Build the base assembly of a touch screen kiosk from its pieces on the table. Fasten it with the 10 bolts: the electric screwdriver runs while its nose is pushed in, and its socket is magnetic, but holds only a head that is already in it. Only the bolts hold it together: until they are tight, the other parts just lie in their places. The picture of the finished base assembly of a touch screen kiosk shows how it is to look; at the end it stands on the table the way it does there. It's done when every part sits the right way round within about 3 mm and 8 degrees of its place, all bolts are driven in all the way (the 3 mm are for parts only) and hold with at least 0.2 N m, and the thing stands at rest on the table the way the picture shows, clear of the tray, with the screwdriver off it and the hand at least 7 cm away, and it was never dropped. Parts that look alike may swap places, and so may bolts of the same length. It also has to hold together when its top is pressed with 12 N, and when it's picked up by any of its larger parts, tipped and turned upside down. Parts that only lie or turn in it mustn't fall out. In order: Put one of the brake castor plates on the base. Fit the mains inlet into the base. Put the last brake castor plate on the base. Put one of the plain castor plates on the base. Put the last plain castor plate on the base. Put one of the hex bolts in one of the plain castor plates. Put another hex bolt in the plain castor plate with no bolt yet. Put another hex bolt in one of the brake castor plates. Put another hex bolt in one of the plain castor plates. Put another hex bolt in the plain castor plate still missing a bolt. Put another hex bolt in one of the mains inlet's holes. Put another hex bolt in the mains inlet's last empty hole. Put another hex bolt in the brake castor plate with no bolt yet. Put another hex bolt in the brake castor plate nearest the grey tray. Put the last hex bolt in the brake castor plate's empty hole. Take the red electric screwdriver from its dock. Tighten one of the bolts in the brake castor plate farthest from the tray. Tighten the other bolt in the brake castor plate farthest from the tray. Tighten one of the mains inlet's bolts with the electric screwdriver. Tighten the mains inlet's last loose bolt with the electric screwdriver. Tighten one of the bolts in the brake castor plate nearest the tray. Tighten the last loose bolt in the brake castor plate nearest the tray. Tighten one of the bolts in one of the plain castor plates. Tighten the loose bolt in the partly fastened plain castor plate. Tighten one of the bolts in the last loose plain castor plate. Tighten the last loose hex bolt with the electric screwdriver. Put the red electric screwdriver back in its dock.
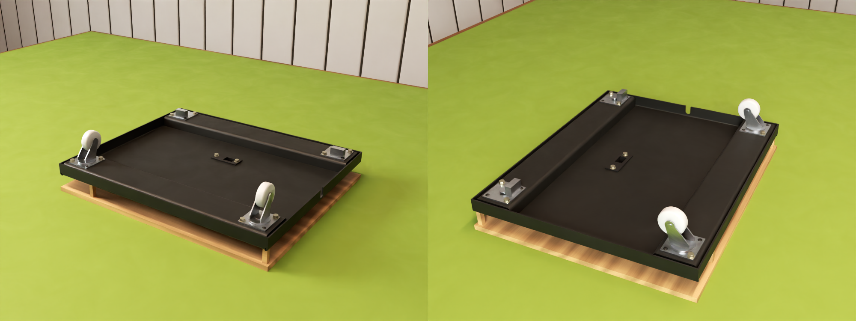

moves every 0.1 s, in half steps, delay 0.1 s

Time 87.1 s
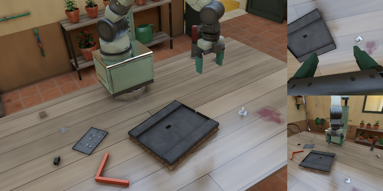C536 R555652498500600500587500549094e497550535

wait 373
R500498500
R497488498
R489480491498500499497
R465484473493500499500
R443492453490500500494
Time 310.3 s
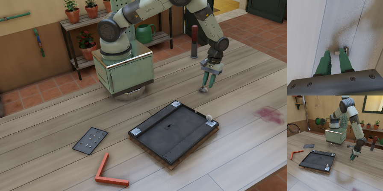C536 R565707545476597490415485551025e531585537

R500498500536452516500
R500498503539454515500
R500496503541456512500
R499496504543458510500
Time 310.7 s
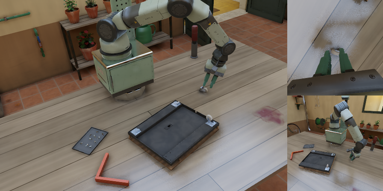C536 R565706545466594506407466513025e529594524

R499498504545458507500
R498498506548460507500
R499496504549464505500
R500496503550466501500
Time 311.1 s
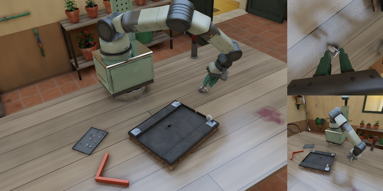C536 R564706546457587525411463473025e527606514

R500498503551468499504
R499498504554470499500
R498500506555472498500
R498506506555476495500
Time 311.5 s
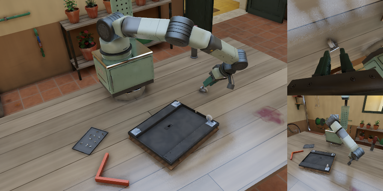C536 R564705547449573545421481442029e526621509

R498514506542482495500
R495522506525488497500
R496522505511494499500
R499514502503498500503
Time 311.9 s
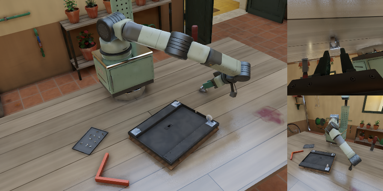C536 R564708548445562556428500430029e526631509

R500504500500500500500
hold
R500500500500500500496
hold
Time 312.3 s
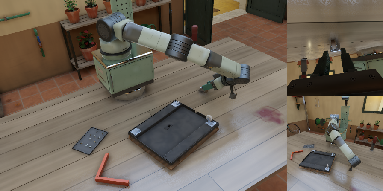C536 R564709548445561557428500430032e526632509

hold
hold
hold
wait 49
R499504502
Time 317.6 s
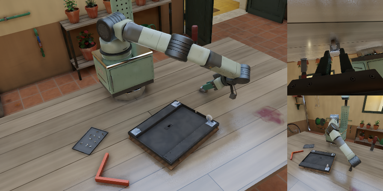C536 R564709548445561557429500430026e526632509

R499512502500502500500
R496520505
R495526506
R494524508499500502500
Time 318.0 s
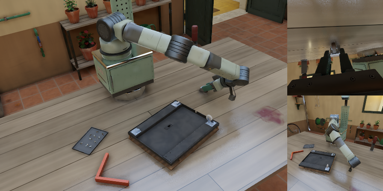C536 R563713549445561557428500431026e526634510

R492518507
R493510505
hold
hold
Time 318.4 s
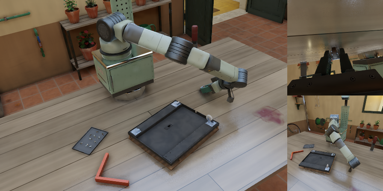C536 R562716550445561557428499431026e526635510

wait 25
R499500502500500500474
hold
R500500500
hold
hold
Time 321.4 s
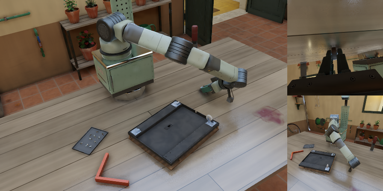C536 R562716550445561557428499431015e526635510

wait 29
R501492498
R501480498
R497462485497502490500
R487450465495504481500
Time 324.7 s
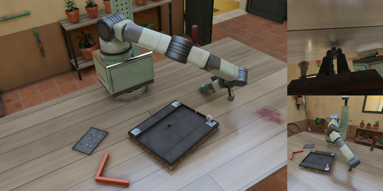C536 R561712549446563556428500431015e524631507

R478448440491508470500
R470458428486510463500
R466464417480510457500
R465468414480510454500
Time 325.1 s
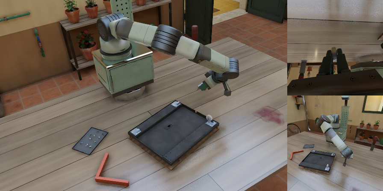C536 R556702535469580552425513435015e507610492

R463470410477510454500
R460472405475510455500
R460476408470508457500
R460478402468508457500
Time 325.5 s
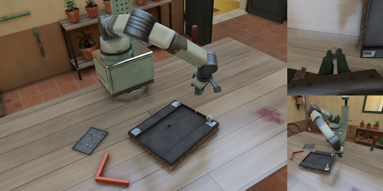C536 R548697518497592539427525436015e489596485

R462482399466510459500
R465486399464510462500
R469490410466508469500
R474494429471506475500
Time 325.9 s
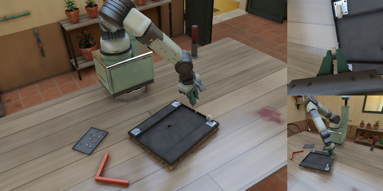C536 R539693495529595511431529434015e469576488

R479498443478504480500
R478500447478504483500
R479500446478504483500e593452575
R482496442476506482500
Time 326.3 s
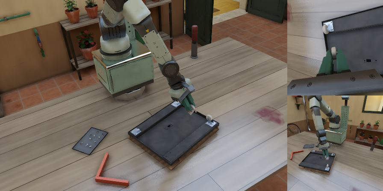C536 R535693484542591495433527431015e480565499

R481498437475506483500
R476500433472506483500
R466504420465508480500
R456504410457510477500
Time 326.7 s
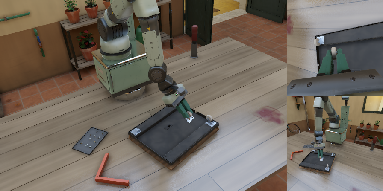C536 R529693469553581475433522429015e492567504

R450506405454512477500
R447510403453512479500e529574459
R443514404455512480500e542594462
R443520410458512482500e549610467
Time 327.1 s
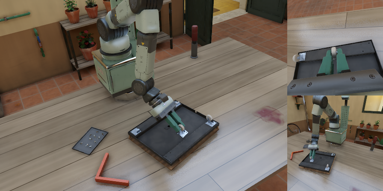C536 R518695449561560447430509429015e498581497

R449528422464510484500e543618470
R458534440471508488500e534612476
R471532465483504492500e521582486
R483526486
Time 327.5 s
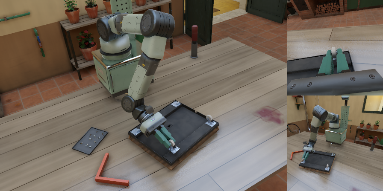C536 R509700436562542434427500432015e505602492

R492516497
hold
hold
hold
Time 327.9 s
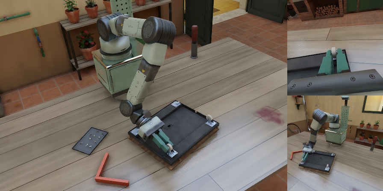C536 R508702436562542433427501432015e505605491

hold
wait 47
R497502498
R494504495500502500500
R491508493
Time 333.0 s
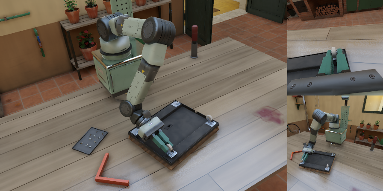C536 R508703435562542433426501432015e505605491

R494512495
R497512498
R500508500
R500506500
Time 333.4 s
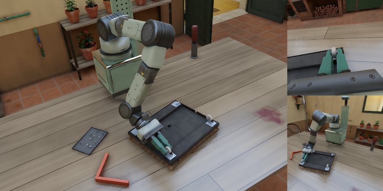C536 R507705435561542433426501433015e504608490

hold
hold
hold
hold
Re525514514
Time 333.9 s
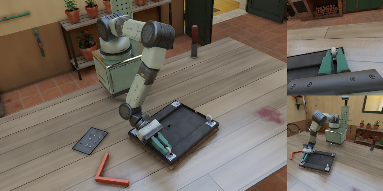C536 R507705435562541433426501433015e504608490

hold
hold
hold
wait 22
R498500499500500500514
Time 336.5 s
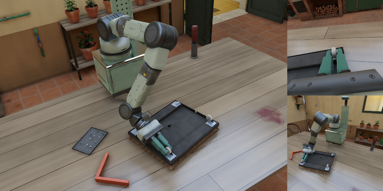C536 R507705435562541433426501433015e507610491

R498500499500500500509
R500500500
hold
hold
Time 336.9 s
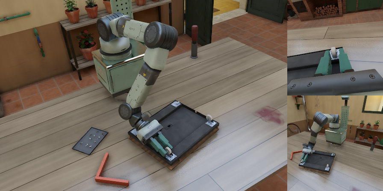C536 R507705435562541433426501433024e507610491

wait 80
R498496503
R493488509
R478480516506504499503
R452474526520514498500
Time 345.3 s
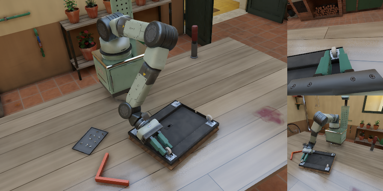C536 R506704436561542433426501433024e507608492

R431474530535526494500
R424480529543534493495
R422488528545540492494
R425492528543544490500
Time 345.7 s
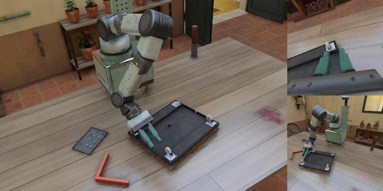C536 R491699442550556434415519452021e500593491

R427492525541546486500
R430494524540548485500
R433496524537548486500
R436496526532550485500
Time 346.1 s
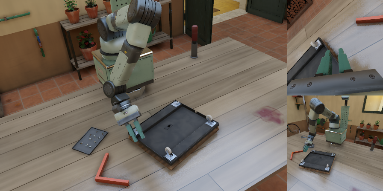C536 R476698448535571439408537491021e490582492

R435496528529552482497
R439496529529552479507
R443498531527552478500
R443500531524554478500
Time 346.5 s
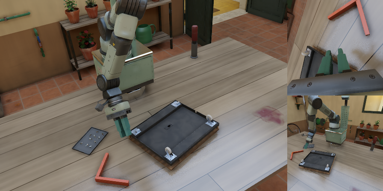C536 R463697454523580444419547534018e478574492

R445500531523554477500
R447500529520554475500
R449502529519554472497
R453502527519552472507
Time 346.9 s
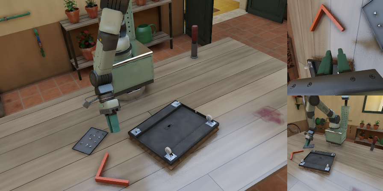C536 R451697460517585449449551569018e465569491

R455502525518552471500
R456504524518552471500
R457506525517552468500
R459508526516550467500
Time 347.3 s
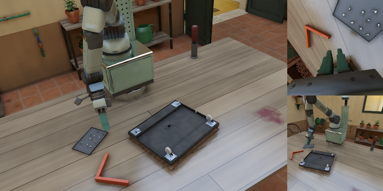C536 R442698466517587454491548587015e449567492

R460508525517550465500
R463508524517548465503
R463506524518548464497
R465510526518546461500
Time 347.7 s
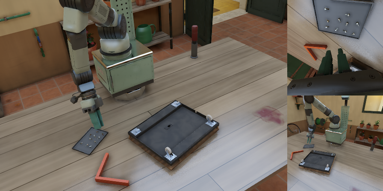C536 R434699471523588458534534588018e430567495

R467512523518544461497
R470516519520544462500
R475518516519538466500
R483520512512524479500
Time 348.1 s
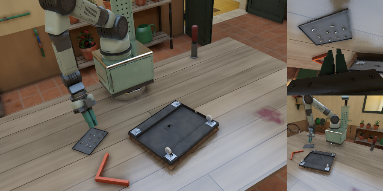C536 R427702476534585460567508574011e412571500

R492516507506512489500
R498510503
hold
R500500500500500500500
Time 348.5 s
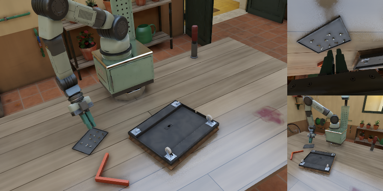C536 R425705477537584461573500569011e409574500

hold
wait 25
R500506500497500495500
R501514498490500490500
R502524497482500484500
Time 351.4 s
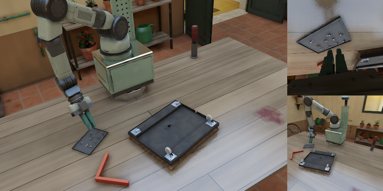C536 R426706477539582459573499569011e408575500

R502532497478500480500
R501536498477500477500
R502534497478500480500
R503526500485500486500
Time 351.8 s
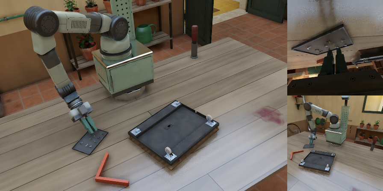C536 R426713476551567446573500569011e394593501

R502518501
R500510500498500499500
hold
hold
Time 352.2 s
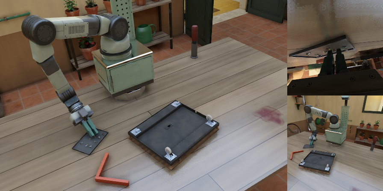C536 R426716476553564444573500569011e391597501

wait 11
R501502498
hold
hold
hold
hold
hold
R500500500500500500489
hold
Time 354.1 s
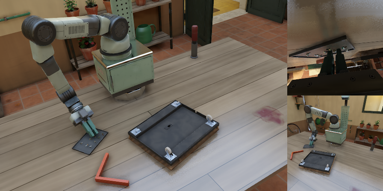C536 R426716476553564444573500569011e391597501

hold
hold
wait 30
R500496500
R501486498499500502500
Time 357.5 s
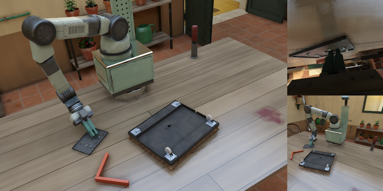C536 R426716476553564444573500569006e391597501

R508474496497496508500
R527466485494486521500
R547462476493478535500
R562464472491472544500
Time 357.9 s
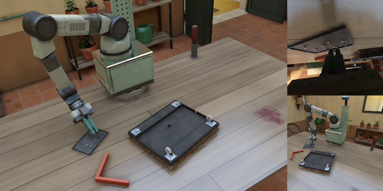C536 R430710474550568446568509573006e400587498

R570468469490466548500
R569472467490464548500
R570474466493462548500
R572478463496462548500
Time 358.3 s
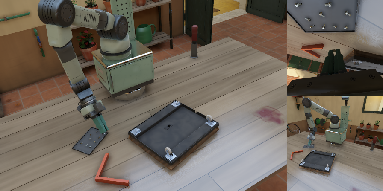C536 R444704467537579451540534585006e427574491

R575484459497462546500
R579486460498460544500
R582488460501458544500
R588492459501456544500
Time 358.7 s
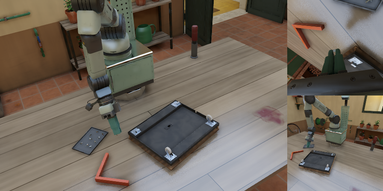C536 R458701460524587458506542591006e450568491

R587496464504458541500
R590496466506460541500
R593496466508458539500
R593498469509460535500
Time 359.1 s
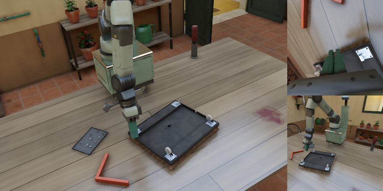C536 R479699451505594467461533586006e481567498

R592502473511462531500
R594506477512462530500
R594510480511464529500
R586516481510468526500
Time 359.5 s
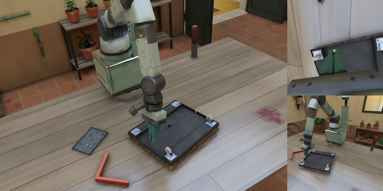C536 R497699446493596473435516574006e488571498

R568520482510474520500
R538524484507484511500
R510524487503494502500
R498514493500498500500
